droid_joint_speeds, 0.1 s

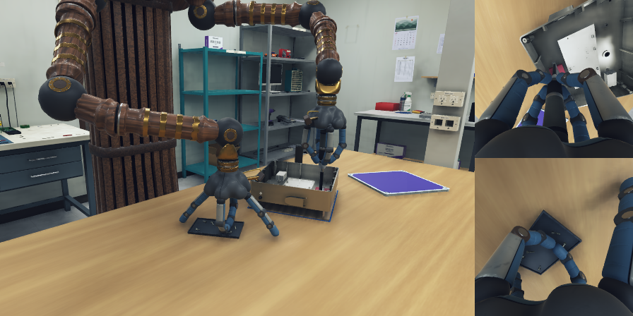R joints 42 47 -101 90 46 -82 117, 607 -111 766, 0 0 -100, 47 -88 0, 0, tips 0 -10 162, 139 0 163, 0 10 162, -139 0 163. L joints 39 92 -122 93 89 -58 100, 699 243 932, 1 2 -100, -71 -71 -2, 22, tips 0 21 177, 19 0 177, 1 -22 178, -24 1 179. Torso joints 469. Base. Camera 1220 -706 1198, -67 70 -25, 72 70 1

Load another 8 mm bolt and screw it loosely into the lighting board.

[-0.04, 0.09, -0.03, 0.04, 0.08, 0.01, 0.08, 1.00, 0.000, 0.000, 0.000, -0.019, 0.000, 0.014, 0.000, 0.000, 0.000, 0.046, 0.000, 0.030, 0.00, -0.01, -0.01, -0.01, -0.01, 0.01, 0.00, 0.96, 0.000, 0.000, 0.000, 0.000, 0.000, 0.000, 0.000, 0.000, 0.000, 0.000, 0.000, 0.000, 0.007, 0.000, 0.000, 0.00]
